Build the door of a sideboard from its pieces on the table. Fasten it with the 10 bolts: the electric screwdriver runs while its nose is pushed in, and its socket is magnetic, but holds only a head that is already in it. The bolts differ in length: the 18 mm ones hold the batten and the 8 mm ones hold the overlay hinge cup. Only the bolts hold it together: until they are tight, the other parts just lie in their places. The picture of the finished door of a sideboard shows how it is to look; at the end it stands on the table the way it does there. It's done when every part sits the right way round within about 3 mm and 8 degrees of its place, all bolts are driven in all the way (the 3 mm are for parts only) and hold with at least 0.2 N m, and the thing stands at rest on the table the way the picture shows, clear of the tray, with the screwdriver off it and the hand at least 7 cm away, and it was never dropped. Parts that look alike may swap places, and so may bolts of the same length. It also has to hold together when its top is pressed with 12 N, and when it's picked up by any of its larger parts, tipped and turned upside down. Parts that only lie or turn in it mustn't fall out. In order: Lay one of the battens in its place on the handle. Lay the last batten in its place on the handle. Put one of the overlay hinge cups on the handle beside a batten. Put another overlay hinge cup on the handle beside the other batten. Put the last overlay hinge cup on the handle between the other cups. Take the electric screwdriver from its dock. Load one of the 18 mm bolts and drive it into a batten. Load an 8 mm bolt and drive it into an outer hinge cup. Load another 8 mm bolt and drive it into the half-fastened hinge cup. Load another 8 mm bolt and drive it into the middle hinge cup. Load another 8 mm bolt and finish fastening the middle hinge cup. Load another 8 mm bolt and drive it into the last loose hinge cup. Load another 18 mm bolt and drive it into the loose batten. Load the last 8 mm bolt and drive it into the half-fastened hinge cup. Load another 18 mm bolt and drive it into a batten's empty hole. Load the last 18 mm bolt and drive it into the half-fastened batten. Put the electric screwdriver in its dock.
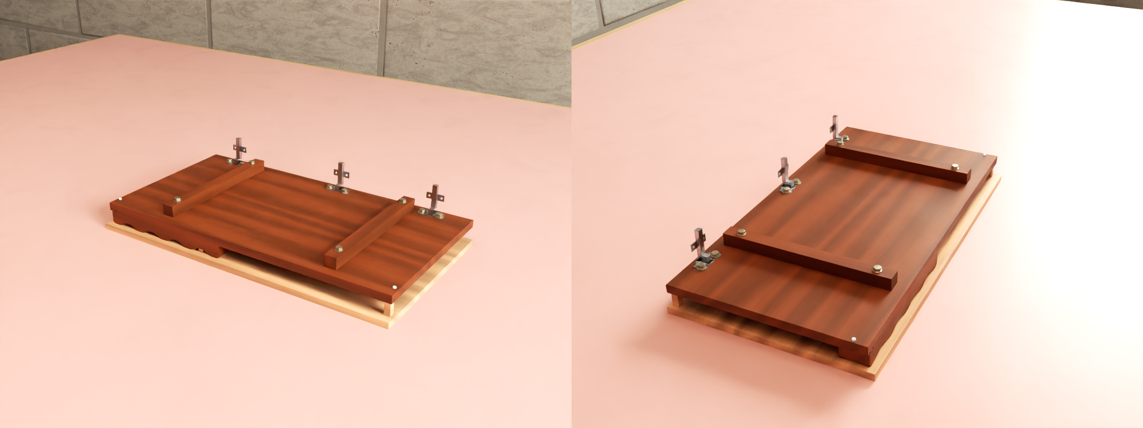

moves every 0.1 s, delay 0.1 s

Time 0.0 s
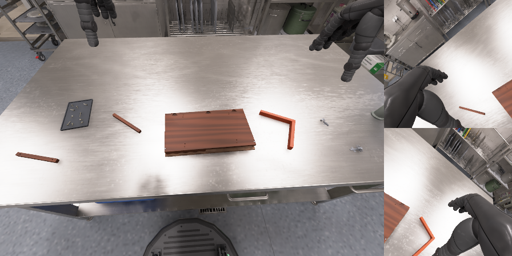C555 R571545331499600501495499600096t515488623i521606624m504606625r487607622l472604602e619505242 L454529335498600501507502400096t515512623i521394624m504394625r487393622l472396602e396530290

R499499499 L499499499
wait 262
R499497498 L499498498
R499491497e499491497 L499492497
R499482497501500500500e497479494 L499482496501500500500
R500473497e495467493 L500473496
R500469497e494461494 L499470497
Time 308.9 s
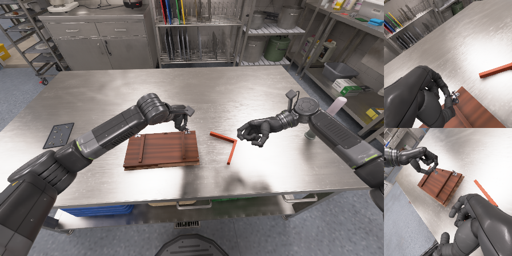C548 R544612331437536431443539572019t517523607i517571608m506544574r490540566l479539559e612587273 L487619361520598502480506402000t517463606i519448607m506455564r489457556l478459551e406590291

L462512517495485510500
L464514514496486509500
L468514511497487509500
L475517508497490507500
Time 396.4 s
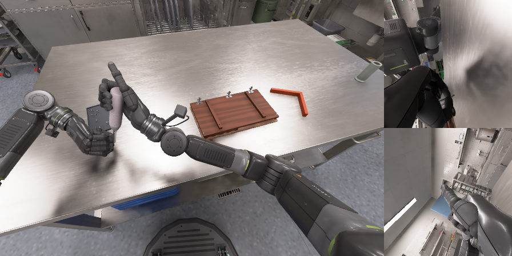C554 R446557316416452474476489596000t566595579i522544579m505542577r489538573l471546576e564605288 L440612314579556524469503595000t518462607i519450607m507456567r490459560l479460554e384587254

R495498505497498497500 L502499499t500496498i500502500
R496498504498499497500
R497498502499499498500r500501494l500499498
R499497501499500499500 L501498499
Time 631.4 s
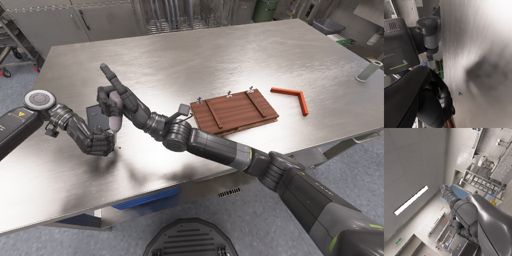C555 R447556310421457457464475590000t566595580i522535568m505531561r489528558l473537570e565603289 L440612313579556525468503595000t518460606i519450607m507456567r490458559l478459554e378576254

R501497499r500503495
R502495499
R503493499
R504492499
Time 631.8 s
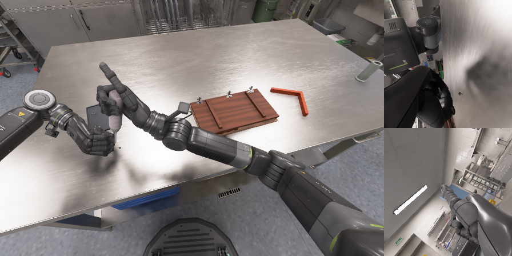C555 R447556310421457456463476590000t566595580i522535568m505531561r489528558l473537570e565603290 L440612313579556525468503595000t518460606i519450607m507456567r490458559l478459554e378576254

R505491501
R507490504
R509490508
R511493513
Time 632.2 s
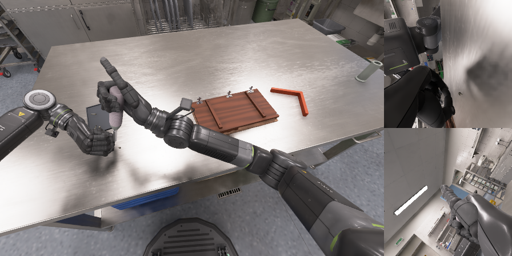C554 R449553311421457456464476590000t566595580i522535568m505531561r489528558l473537570e566602290 L440612313579556525468503595000t518460606i519450607m507456567r490458559l478459554e378576254

R514498516502501501500
R517502518503501503500
R518505517505502504500 L501499499
R516506514505502504500
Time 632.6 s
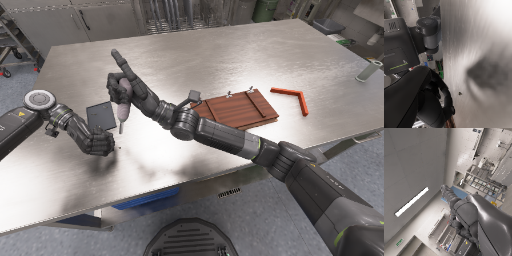C554 R454552317421456457465474590000t566595580i522535568m505531561r489528558l473537570e571597294 L440612313579556525468503595000t518460606i519450607m507456567r490458559l478459554e378576254

R513506510504501503500
R509503506503501502500
R506500503
hold
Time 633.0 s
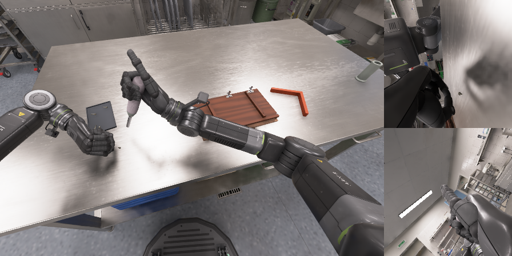C555 R459555322422455456468468589000t566595580i522535568m505531561r489528558l473537570e574594295 L440612313579556525468503595000t518460606i519450607m507456567r490458559l478459554e378576254

R501499499
hold
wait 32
L500498499
L495497499t500499499i500499500m500500501r500500502l501500501
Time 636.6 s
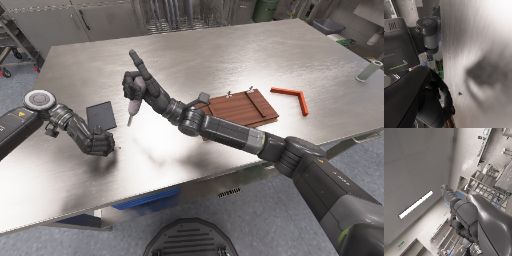C555 R459556322422455456468468589000t566595580i522535568m505531561r489528558l473537570e575594295 L440612313579556525468503595000t518460606i519450607m507456567r490458559l478459554e378576254

L488495498t499504500i499494501m500499503r500502503l500500502
L479492498t500506501i499490501m500499504r500503504l501502505
L471489498t500506500m500499504r500502504
L465487498t500504500r500500502
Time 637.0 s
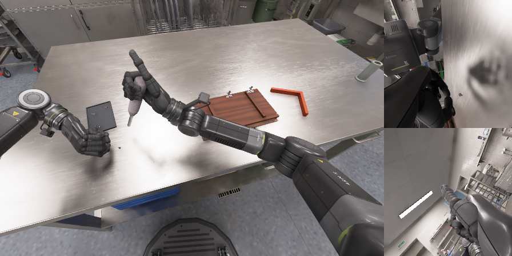C555 R459556322422455456468468589000t566595580i522535568m505531561r489528558l473537570e575594295 L436611313579556525468503595000t518463606i519445608m507456570r490460562l479460556e377575253

L464486497m500500502r500499501l500500502
L467487497r500499501l500500501
L472489497m500501502
L477491498r500500501
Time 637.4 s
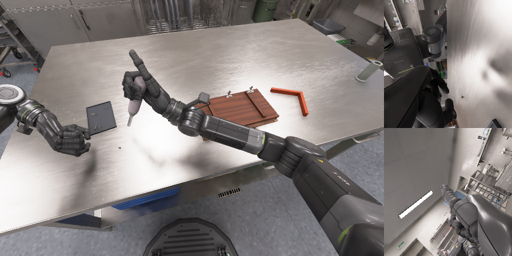C555 R459555322422455456468468589000t566595580i522535568m505531561r489528558l473537570e575594295 L422606312579556525468503595004t518467606i518440608m507456573r490460565l479461560e375571251

L482492498
L487494498
L492496498
hold
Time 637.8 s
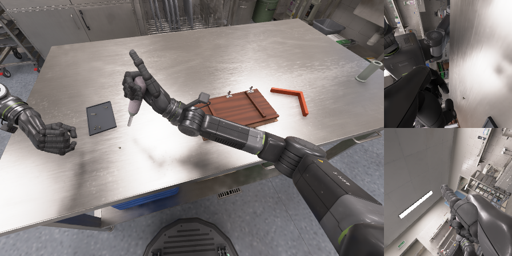C555 R459556322422455456468468589000t566595580i522535568m505531561r489528558l473537570e575594295 L414603311579556525468503595004t518467606i518440608m507456574r490460566l479461560e374569250

hold
hold
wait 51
L501498499500499500500t500501500i500499499
L501497500498497500500
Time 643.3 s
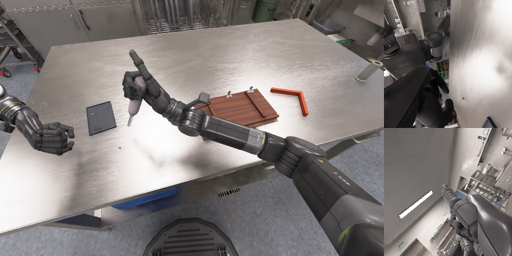C555 R459556322422455456468468589000t566595580i522535568m505531561r489528558l473537570e575594295 L413603311579556525468503595004t518467606i518440608m507456574r490460566l479461560e374569250

L501495501497495501500
L502492502495492501500
L503490502494489501500
L503488503492486501500
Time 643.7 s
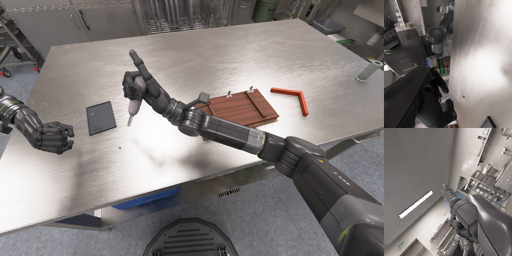C555 R459556322422455456468468589000t566595580i522535568m505531561r489528558l473537570e575594295 L413602312577558527463506593005t518467606i518439607m507456574r490460566l479461560e374569249

L503488504490484502500
L502488505489483502500
L502489506489482502500
L502490506490482502500
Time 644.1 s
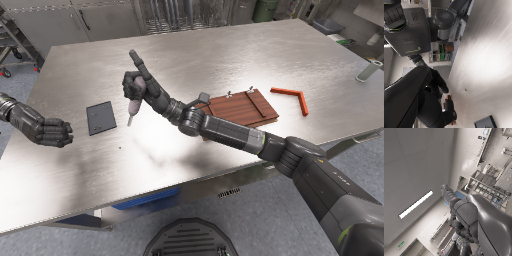C554 R459556322422455456468468589000t566595580i522535568m505531561r489528558l473537570e575594295 L414597315568564535442517579005t518467606i518439607m507456574r490460566l479461560e372566245

L503491506490482502500
L503492506490482502500
L503493506489482502500
L503493506489482501500
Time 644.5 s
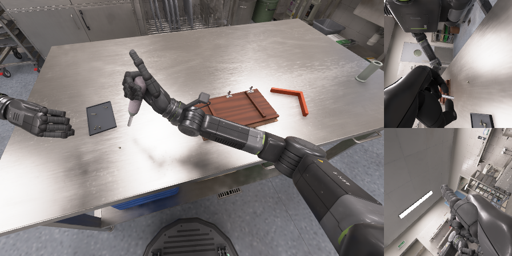C554 R459556322422455456468468589000t566595580i522535568m505531561r489528558l473537570e575594295 L415595318558571541426525562005t518468606i518439607m507456574r490460566l479461560e370564243

L503494507490482501500
L503495507490483502500
L503496507490482502500
L503496507490482502500
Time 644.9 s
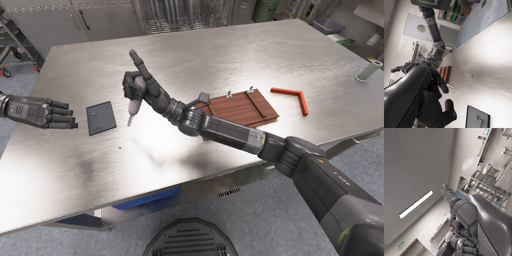C554 R459556322422455456468468589000t566595580i522535568m505531561r489528558l473537570e575594295 L416593321546578542413531539005t518468606i518439607m507456574r490460566l479461560e369561240

L503497506490482502500
L503498506489483502500
L502500507489482502500
L503501507490482502500
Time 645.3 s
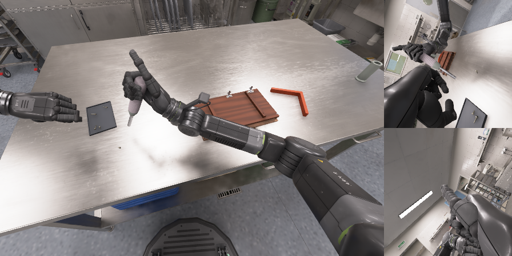C554 R459556322422455456468468589000t566595580i522535568m505531561r489528558l473537570e575594295 L416593325534585540406532512005t518468606i518439607m507456574r490460566l479461560e368559238

L503501507490482502500
L504501507490482502500
L503502508490482502500
L503504508490482502500
